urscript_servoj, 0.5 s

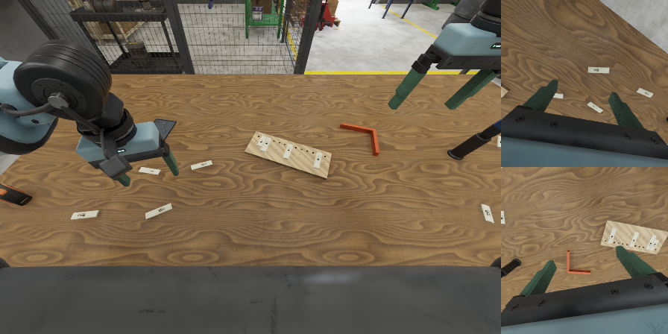R joints -5 132 39 95 123 -84 29, 509 -358 1042, 0 0 -100, 0 100 0, 110. L joints 125 54 -85 127 -82 97 -90, 405 224 929, -1 2 -100, -28 96 3, 94. Torso joints 355. Base. Head 0 55. Camera 204 0 1245, 57 0 -82, 0 -100 0
servoj([-0.0790, 2.3035, 0.6885, 1.6546, 2.1441, -1.4634, 0.5104]) # right
rq_move(0) # right
servoj([2.1883, 0.9441, -1.4873, 2.2215, -1.4398, 1.6880, -1.5733]) # left
rq_move(38) # left
set_torso([0.355])
set_base([0.000, 0.000, 0.0000])
set_head([-0.0010, 0.9591])

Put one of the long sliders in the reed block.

servoj([-0.0906, 2.3032, 0.6846, 1.6577, 2.1400, -1.4539, 0.5112]) # right
servoj([1.9805, 1.0827, -1.6017, 2.2981, -1.7037, 1.5440, -1.4737]) # left
rq_move(45) # left
set_torso([0.359])
